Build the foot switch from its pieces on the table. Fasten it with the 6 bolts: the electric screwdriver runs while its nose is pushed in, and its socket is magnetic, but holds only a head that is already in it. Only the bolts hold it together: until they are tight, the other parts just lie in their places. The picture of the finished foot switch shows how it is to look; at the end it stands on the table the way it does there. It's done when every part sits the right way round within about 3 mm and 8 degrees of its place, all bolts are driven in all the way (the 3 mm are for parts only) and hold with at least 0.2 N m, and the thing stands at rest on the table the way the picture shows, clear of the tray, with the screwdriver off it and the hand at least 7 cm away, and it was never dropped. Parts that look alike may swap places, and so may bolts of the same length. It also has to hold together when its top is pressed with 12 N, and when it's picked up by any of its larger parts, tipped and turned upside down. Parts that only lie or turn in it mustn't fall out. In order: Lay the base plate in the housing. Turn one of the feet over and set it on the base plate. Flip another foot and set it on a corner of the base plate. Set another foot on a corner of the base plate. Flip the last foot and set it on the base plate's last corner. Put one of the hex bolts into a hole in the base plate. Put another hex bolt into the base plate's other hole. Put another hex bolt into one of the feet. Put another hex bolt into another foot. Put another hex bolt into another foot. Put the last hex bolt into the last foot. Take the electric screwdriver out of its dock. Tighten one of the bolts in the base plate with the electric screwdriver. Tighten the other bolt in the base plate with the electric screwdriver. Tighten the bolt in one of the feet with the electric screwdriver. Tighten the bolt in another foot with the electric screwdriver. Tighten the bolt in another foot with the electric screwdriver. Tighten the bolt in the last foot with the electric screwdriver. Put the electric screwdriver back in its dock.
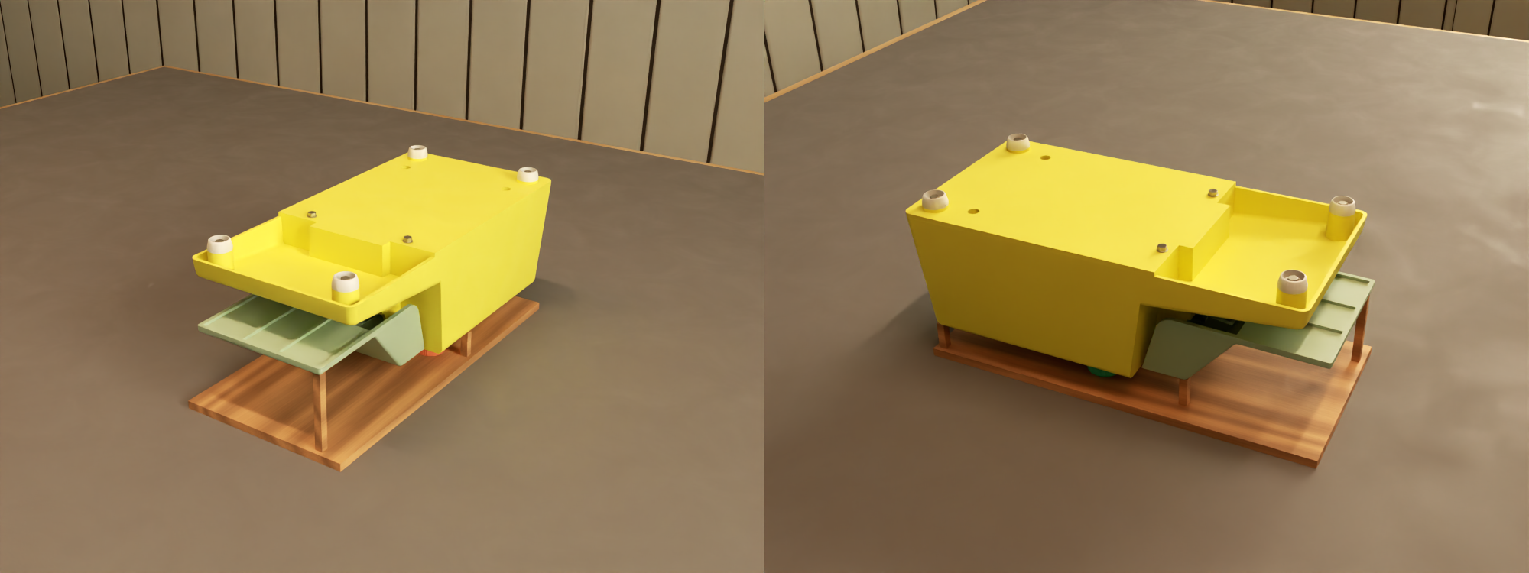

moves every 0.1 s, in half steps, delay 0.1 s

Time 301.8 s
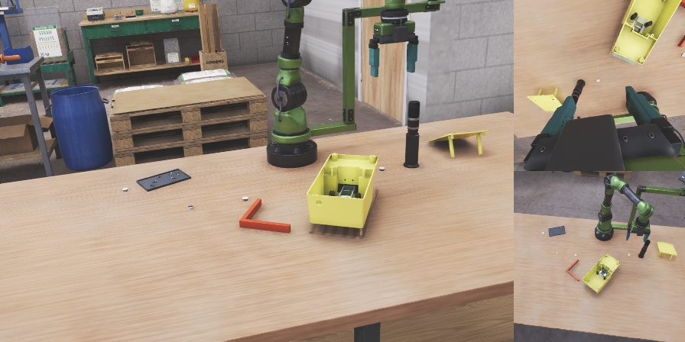C523 R584575580500600500402499478094e526523632

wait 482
R506506505
R514512512
R528522524500502500500
R541532535500502500497
R552544546500502500500
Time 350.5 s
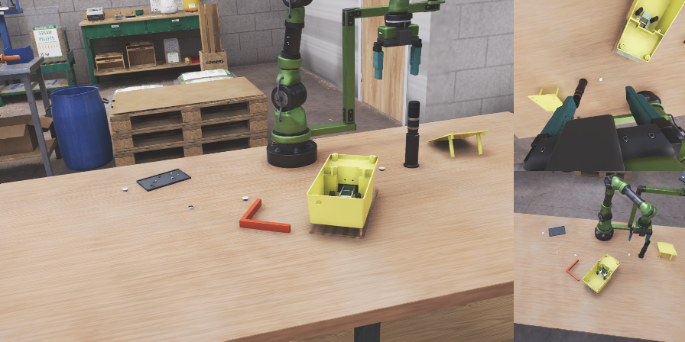C523 R588578583500600500402499479094e527523632

R562550556500502500496
R567548560500504500506
R567542560502504499504
R565530564
R566518568500502500500
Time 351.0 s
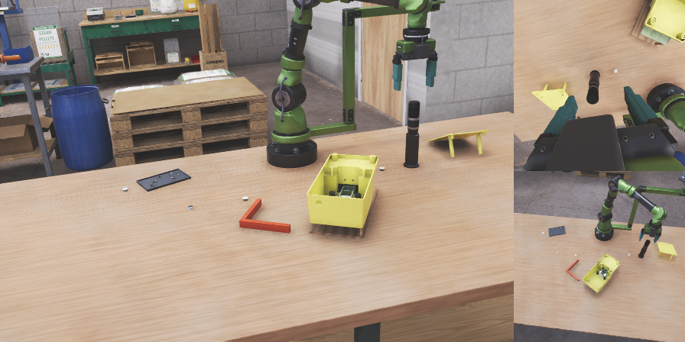C523 R605590599499600500402499482088e534524630

R569510573499504498500
R570504578
R569504576502502499500e548518491
R566512575500504500496e554524485
R562524573500504500500e552528483
